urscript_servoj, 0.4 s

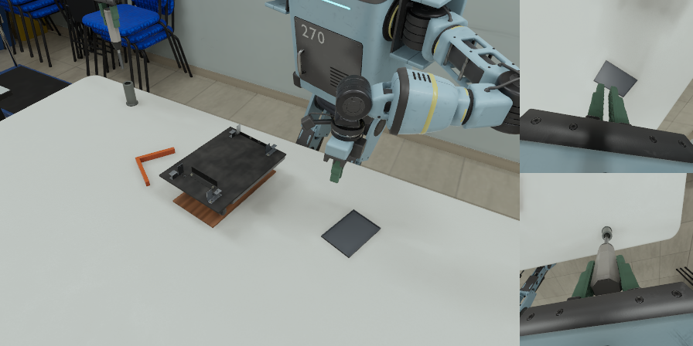R joints 106 65 -81 55 -96 100 -30, 487 -625 327, 0 -1 -100, 34 -94 0, 33. L joints 95 67 -86 118 -95 88 -18, 399 323 231, 1 0 -100, -94 -35 -1, 9. Torso joints 491. Base. Camera 983 688 826, -50 -55 -67, -75 66 3
servoj([1.8528, 1.1301, -1.4059, 0.9581, -1.6804, 1.7473, -0.5296]) # right
rq_move(178) # right
servoj([1.6634, 1.1626, -1.5044, 2.0668, -1.6609, 1.5375, -0.3142]) # left
rq_move(234) # left
set_torso([0.491])
set_base([0.000, 0.000, 0.0000])

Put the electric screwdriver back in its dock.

servoj([1.7921, 1.1519, -1.4075, 0.9819, -1.6656, 1.6890, -0.5254]) # right
rq_move(253) # right
servoj([1.6628, 1.1634, -1.5046, 2.0666, -1.6610, 1.5367, -0.3152]) # left
rq_move(233) # left
set_base([0.000, 0.000, 0.0001])
